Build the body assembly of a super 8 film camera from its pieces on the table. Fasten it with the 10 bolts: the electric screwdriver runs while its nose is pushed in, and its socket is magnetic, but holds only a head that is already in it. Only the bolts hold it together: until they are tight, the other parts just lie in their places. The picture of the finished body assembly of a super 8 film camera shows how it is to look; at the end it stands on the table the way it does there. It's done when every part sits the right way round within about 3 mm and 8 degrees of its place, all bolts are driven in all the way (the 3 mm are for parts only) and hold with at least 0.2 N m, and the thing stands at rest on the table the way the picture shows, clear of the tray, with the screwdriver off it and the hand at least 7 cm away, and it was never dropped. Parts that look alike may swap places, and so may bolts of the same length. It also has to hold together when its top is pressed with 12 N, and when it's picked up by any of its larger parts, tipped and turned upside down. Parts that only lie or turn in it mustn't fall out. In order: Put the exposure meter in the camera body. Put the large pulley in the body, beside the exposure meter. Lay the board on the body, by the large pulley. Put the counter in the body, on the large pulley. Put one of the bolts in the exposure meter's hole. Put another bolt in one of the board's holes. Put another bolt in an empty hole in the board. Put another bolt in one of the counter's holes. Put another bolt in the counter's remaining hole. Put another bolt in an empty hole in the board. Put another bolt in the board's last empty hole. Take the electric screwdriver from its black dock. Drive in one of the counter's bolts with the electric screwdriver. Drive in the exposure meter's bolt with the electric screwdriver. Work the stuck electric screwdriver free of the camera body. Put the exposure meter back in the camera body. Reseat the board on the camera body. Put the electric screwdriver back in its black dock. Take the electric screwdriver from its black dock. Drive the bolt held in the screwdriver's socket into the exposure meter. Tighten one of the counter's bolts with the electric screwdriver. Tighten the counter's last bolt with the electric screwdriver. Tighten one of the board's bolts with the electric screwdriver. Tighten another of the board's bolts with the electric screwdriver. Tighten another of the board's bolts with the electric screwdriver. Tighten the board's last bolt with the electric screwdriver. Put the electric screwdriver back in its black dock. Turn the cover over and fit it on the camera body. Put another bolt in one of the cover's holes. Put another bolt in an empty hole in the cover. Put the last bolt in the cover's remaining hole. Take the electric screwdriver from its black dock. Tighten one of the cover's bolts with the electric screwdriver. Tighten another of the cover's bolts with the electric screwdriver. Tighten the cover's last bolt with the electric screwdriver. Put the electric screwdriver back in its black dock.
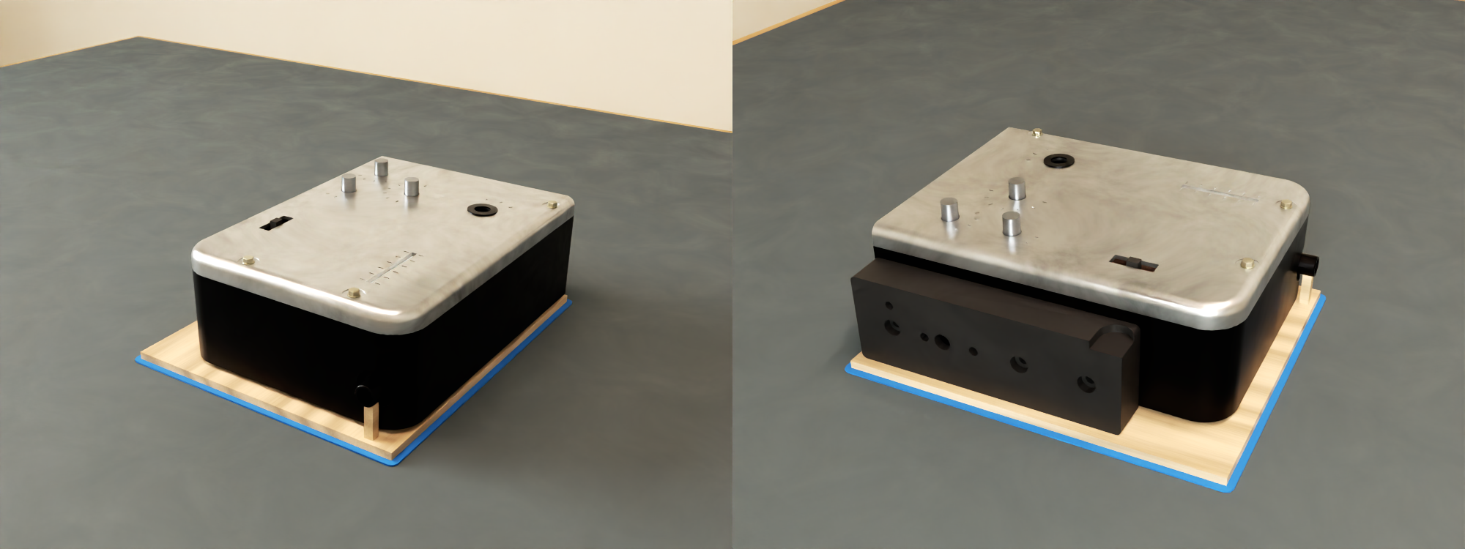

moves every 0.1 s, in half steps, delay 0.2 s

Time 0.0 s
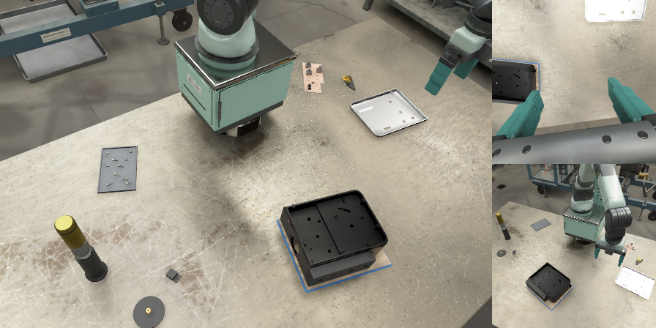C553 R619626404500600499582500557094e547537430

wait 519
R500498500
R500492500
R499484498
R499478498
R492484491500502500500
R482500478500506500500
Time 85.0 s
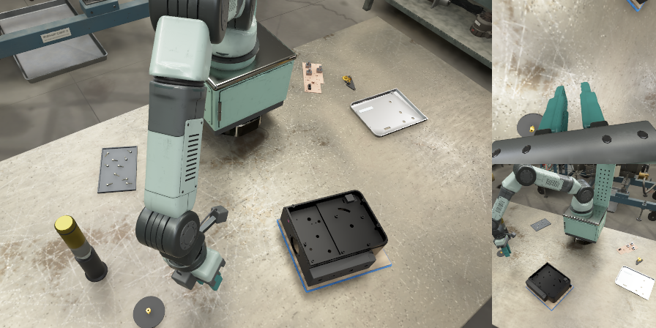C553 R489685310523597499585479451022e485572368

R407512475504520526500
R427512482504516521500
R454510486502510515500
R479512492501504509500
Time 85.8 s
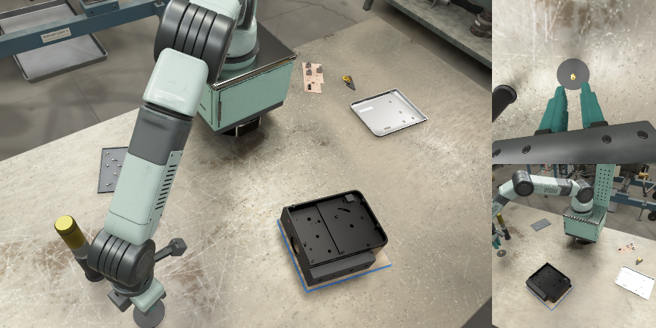C553 R464690303500600500577500436022e487582364

hold
hold
hold
hold
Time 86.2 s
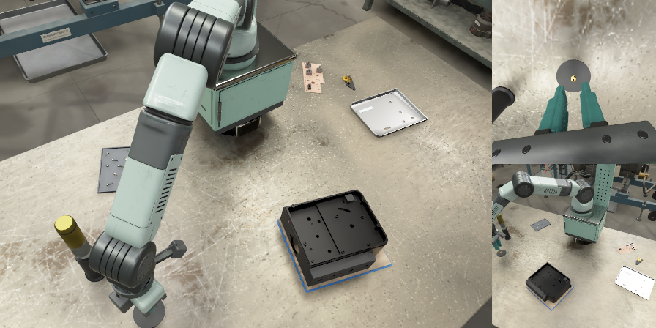C553 R463692303500600500577500436022e487583363

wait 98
R500502500
R500506500
R499516498
R499528498
R498540501
R500548500
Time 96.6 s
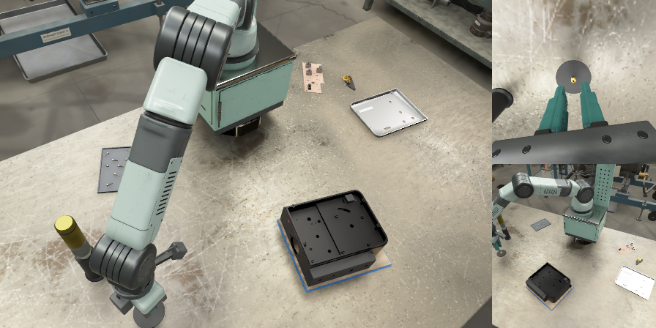C553 R463694303500600500577500436022e487584363

R500544500
R500534500
R500520500
R500510500500500500478
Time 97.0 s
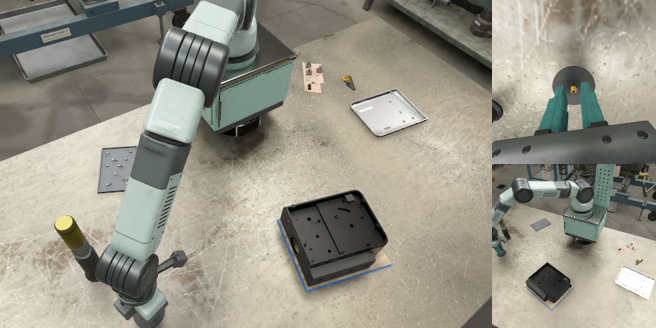C553 R463703303500600500577500436022e486591361

hold
hold
hold
hold
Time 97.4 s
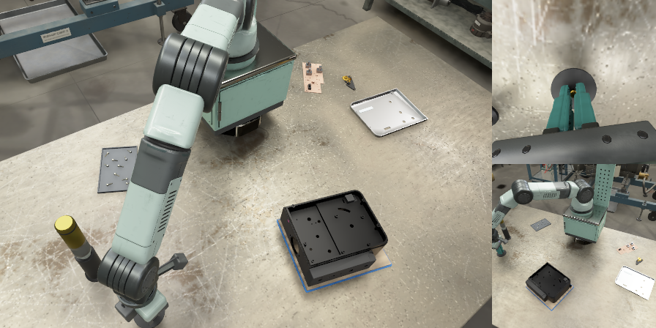C553 R463705303500600500577500436008e486594361

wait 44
R500496500
R501490502
R501478502
R501466502
R510464501500496500500
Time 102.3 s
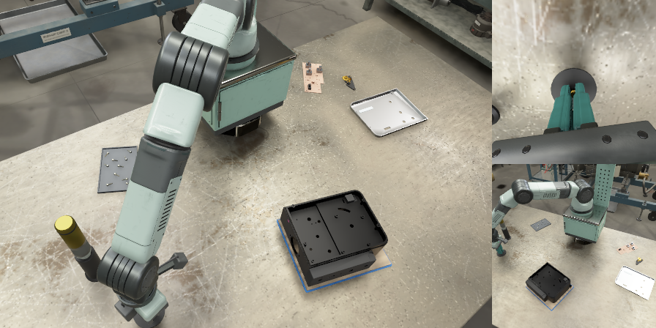C553 R463704303500600500577500436008e486593361

R525470503500492500500
R549476507502484499500
R568478512502478499500
R585478516500474500500
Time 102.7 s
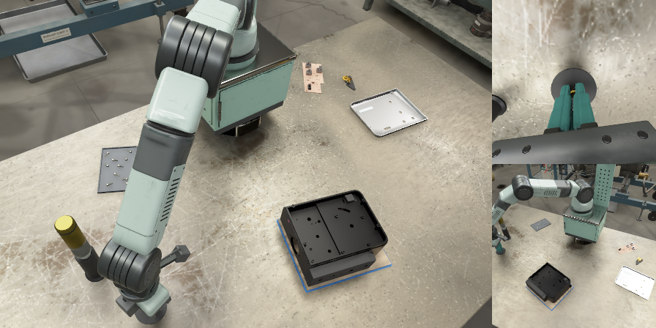C553 R466698303500600500579500438008e488586362

R595476521500470500500
R599476523500468500500
R600478525500466500500
R597480527500466500500
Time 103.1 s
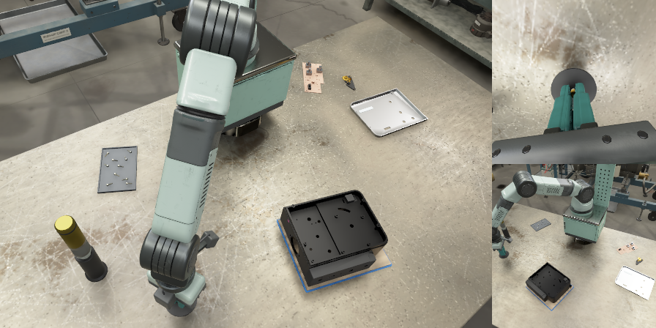C553 R486692307500600500590500457008e500576366

R594482531502468499500
R597482534502468499500
R591484533500470500500
R590486536500468500500
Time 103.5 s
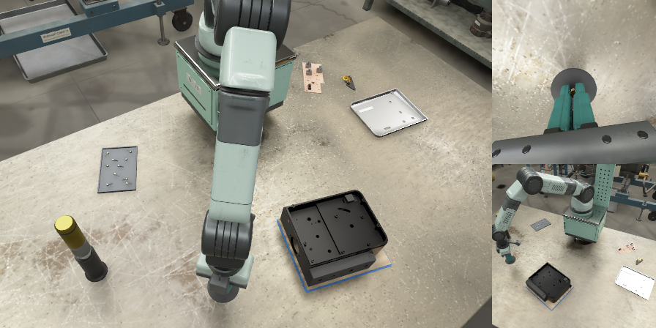C553 R505688313500600500598500478008e508570369

R593486539500468500500
R593484539500468500500
R594486541500468500500
R587488542500468500500
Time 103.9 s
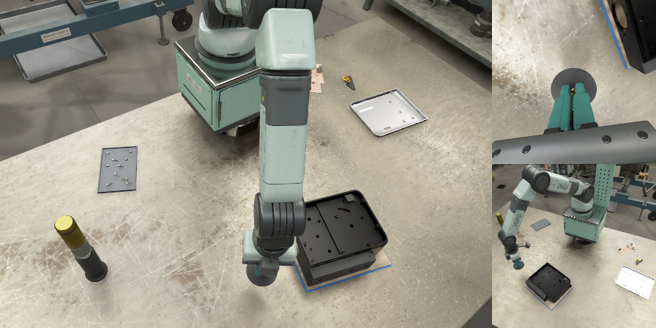C553 R524685320500600499600500501008e518565374

R588490544502468499500
R587492545502468499500
R584494544500468500500
R582496548500468500500
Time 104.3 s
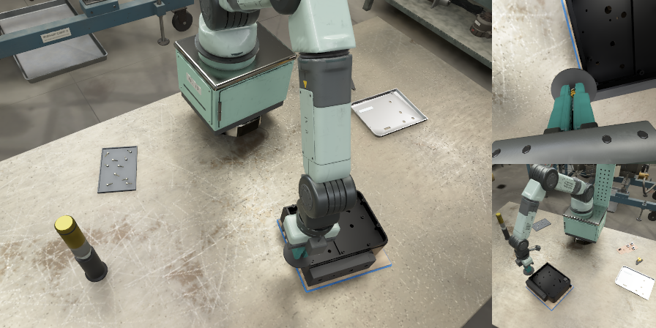C553 R547682331500600500596500528008e529561380

R581496551500468500500
R581498551500468500500
R577498549500468500500
R564500543500474500500
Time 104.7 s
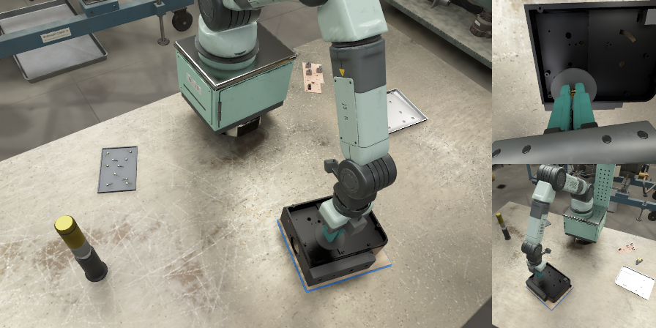C553 R562681340500600500588500548008e536560385

R550502535499480498500
R530508522499488498500
R515516512500494500500
R505524504
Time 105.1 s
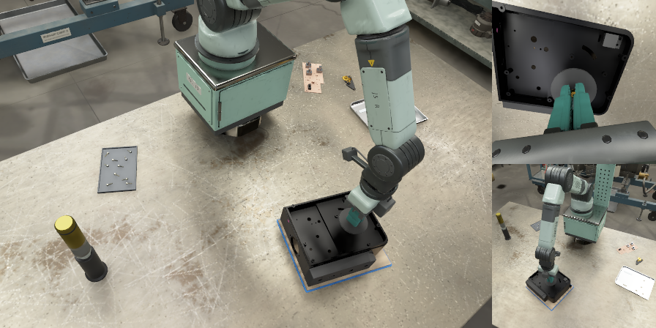C553 R576681349500600499577500564008e543560389

R500526500
R500522500
R500514500
R500506500500498500500
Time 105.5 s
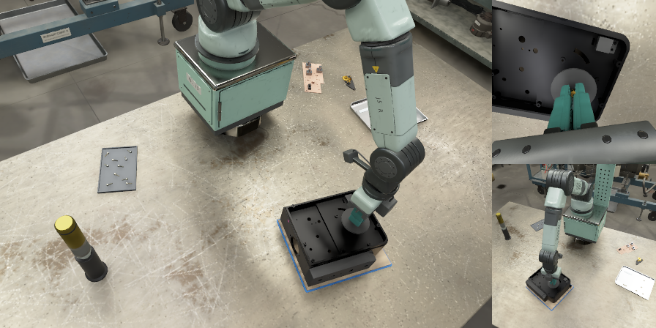C553 R578686351500600499575500566008e546563388

hold
hold
hold
hold
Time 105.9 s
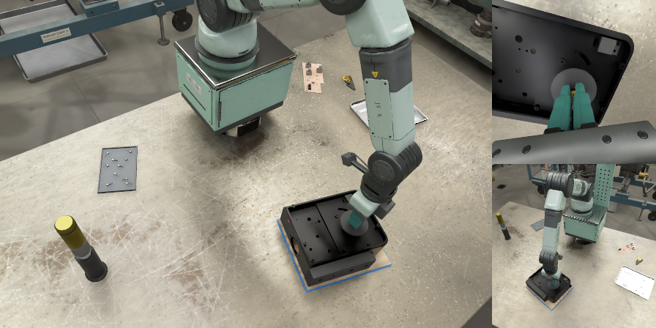C553 R578688351500600499574500567008e546564388

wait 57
R498504501
R498506501
R500506500
R500504500
R501506502
R501506502
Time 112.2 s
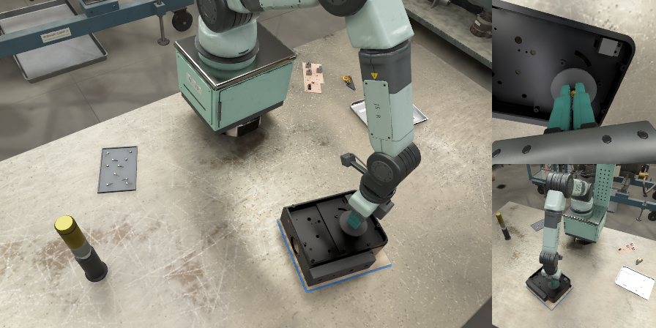C553 R578689351500600499574500567008e546564388

R500506500
R500506500
R500506500
R500506500
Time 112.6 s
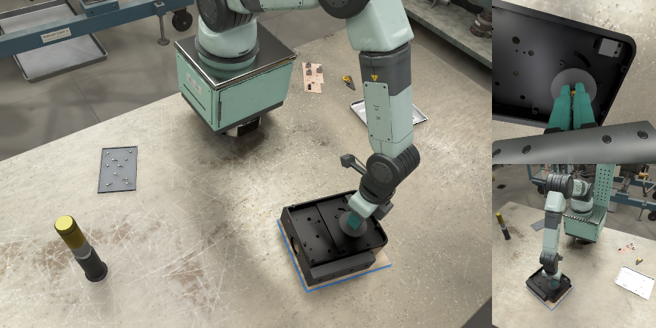C553 R578690351500600499574500567008e547565387

R500506500
R500504500
hold
hold
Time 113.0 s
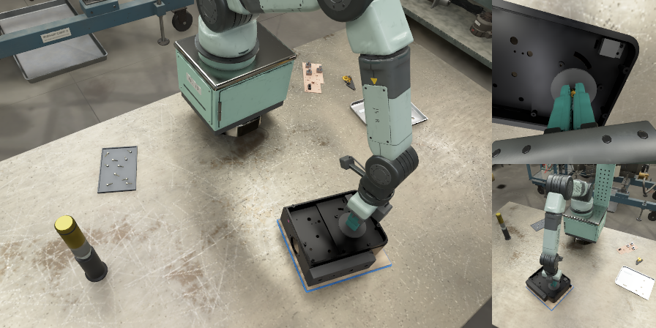C553 R578691351500600499574500567008e547566387

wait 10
R500500500500502500515
R500500500500502500509
hold
hold
hold
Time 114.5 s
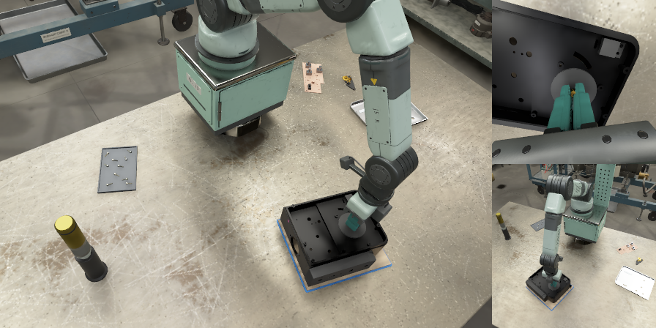C553 R578691351500600499575500566009e547566387

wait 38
R500496500
R500490500
R501480502500498500500
R501476506500496500511
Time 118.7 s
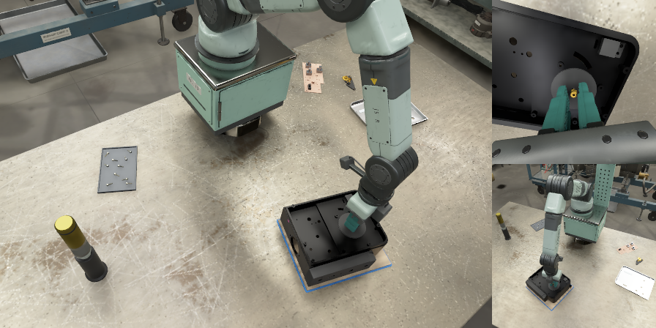C553 R578691351500600499575500566017e547565387

R508480521500484500500
R515486540500470500500
R523490563501454502500
R529488581500440500500
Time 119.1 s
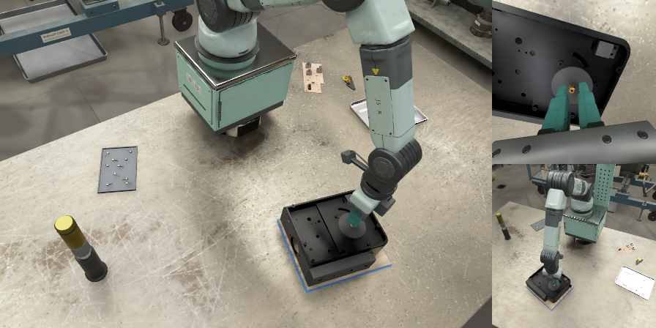C553 R579687353500600499571500570024e546562389

R529490595500432500500
R528492602500428500500
R525494605500428500500
R522492604502428499500
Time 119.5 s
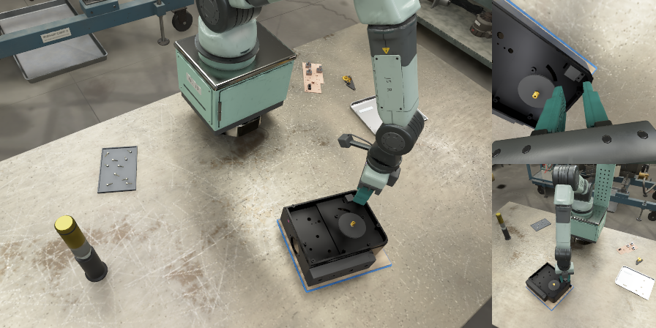C553 R585684370500600499536500593028e548557396

R517494607503428501500
R513496608500428500500
R511498609500428500500
R511498609500426500500
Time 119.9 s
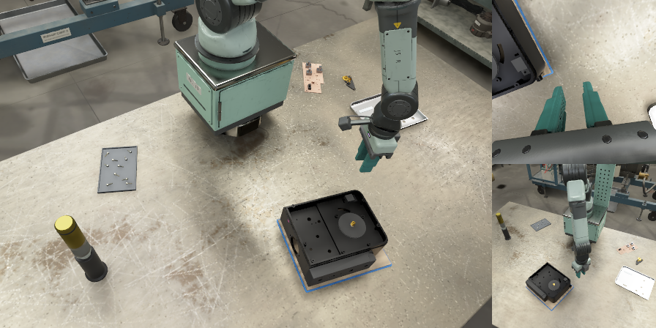C553 R589683393501600500482500598028e552553404

R507498606500428500500
R503498607500428500500
R498500607500428500500
R494500605501428502500
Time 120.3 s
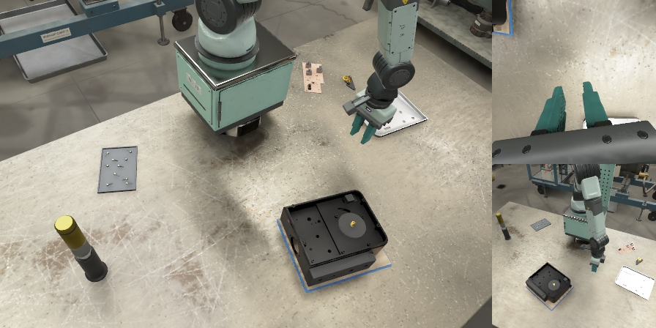C553 R591683420501600500428501570028e558550418

R492500604501428502500
R490502601500430500500
R489504603500428500500
R486504603500428500500
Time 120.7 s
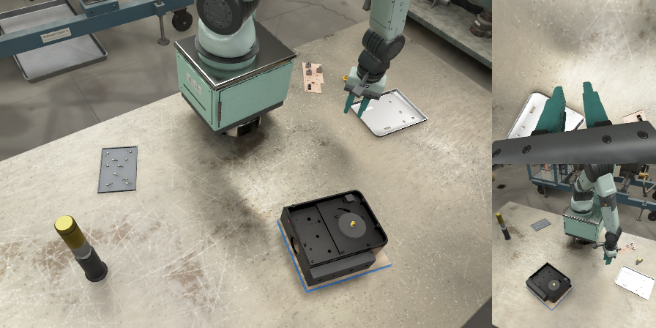C553 R590683440500600500404500529028e561549427

R481504601502428499500
R476506597500428500500
R475508596500428500500
R475508596501430502500
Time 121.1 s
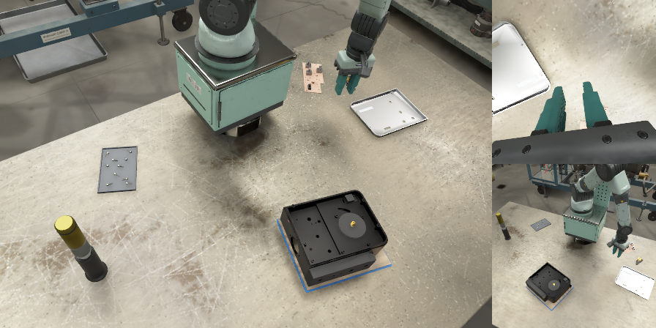C553 R587683462501600500403501475028e564549440

R471508593501428502500
R467508591500426500500
R468510588502428499500
R465510588502428499500
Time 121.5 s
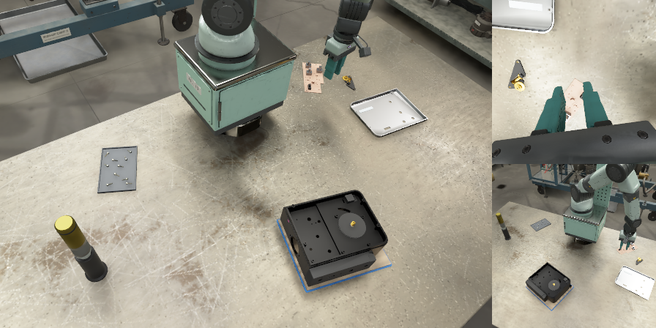C553 R581685483500600500431500428028e568552452

R466510575500436500500
R471510563500446500500
R481510545500462500500
R489510523500478500500
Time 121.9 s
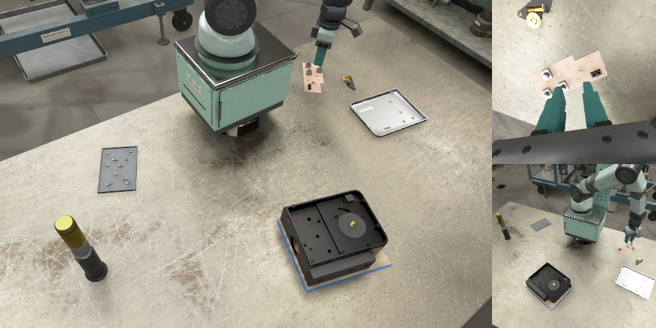C553 R573687501500600500476500403028e570556463

R496514509
R499518503
R500514500
R500508500
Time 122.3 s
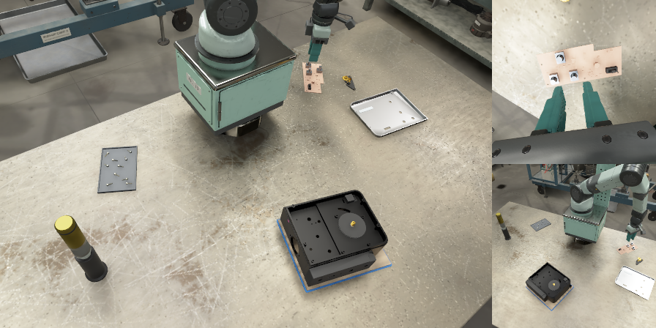C553 R570690507500600500496500400028e571559468

hold
hold
hold
hold
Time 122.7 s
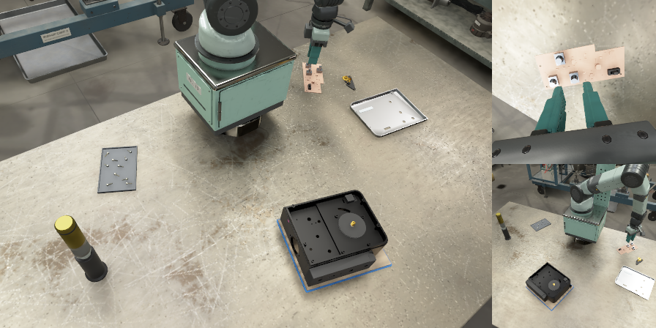C553 R570692507500600500496500400028e572561469

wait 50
R500504500
R499508498
R497520499
R497532499
R499542498
R500548500
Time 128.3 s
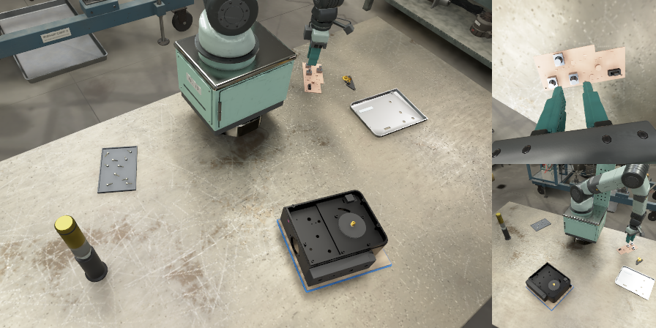C553 R570694507500600500496500400028e573562471

R500542500
R500530500
R500518500500498500500
R500508500500498500472
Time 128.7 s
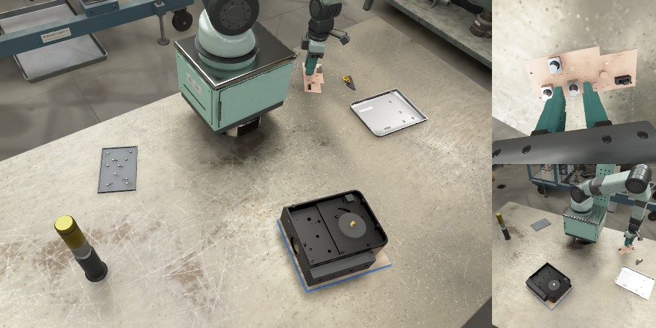C553 R570703507500600500495500400028e575569476

hold
hold
hold
hold
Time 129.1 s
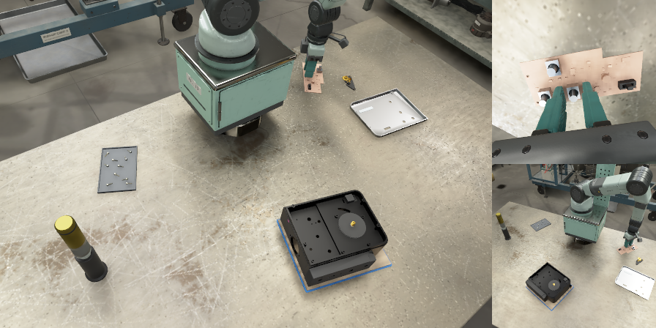C553 R570706507500600500496500400019e576571477

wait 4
Re505504492
hold
hold
hold
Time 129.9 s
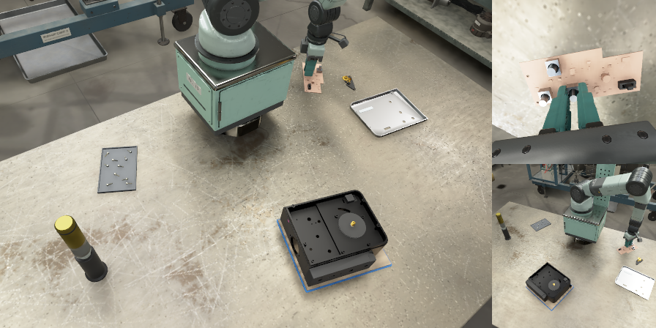C553 R570706507500600500496500400015e576572477

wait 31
R500496500
R500490500
R500478500
R500464500500502500500
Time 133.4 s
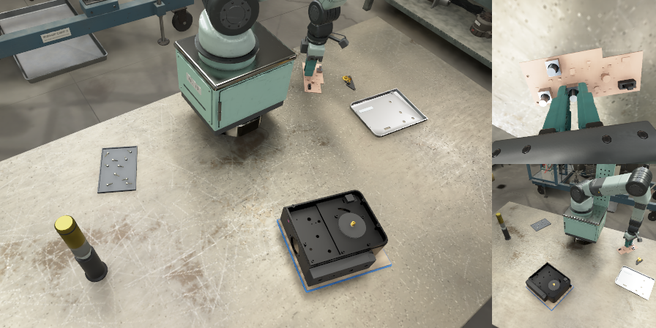C553 R570706507500600500496500400015e577572476

R504462491500510500500
R510472478500520500500
R517480459500536500500
R524482440500554500500
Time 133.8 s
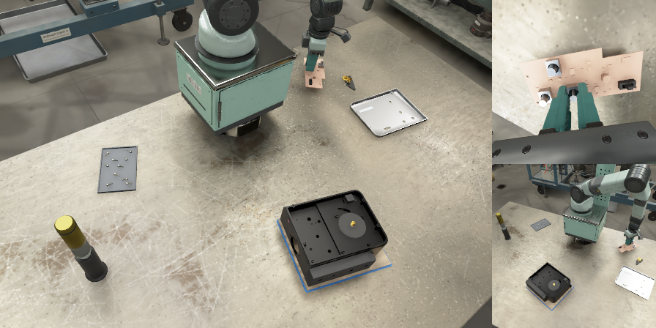C553 R570699506500600500493500400015e574566473

R530480423500566500500
R532480414500570500500
R529480414500570500500
R527482410498572501500
